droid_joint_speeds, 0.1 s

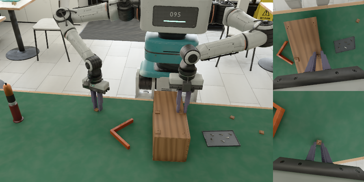R joints 58 80 -94 122 -116 64 69, 301 -358 12, 0 0 -100, -35 -94 0, 20. L joints 94 20 -102 97 -88 79 -102, 440 51 151, 1 0 -100, -5 100 0, 20. Torso joints 385. Base. Camera 1275 -68 813, -82 -8 -57, -10 99 1

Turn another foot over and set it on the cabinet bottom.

[0.02, 0.02, 0.02, 0.03, 0.03, 0.03, -0.01, 0.92, 0.00, -0.01, 0.00, -0.02, 0.00, 0.00, -0.01, 0.92, 0.000, 0.000, 0.000, 0.00]
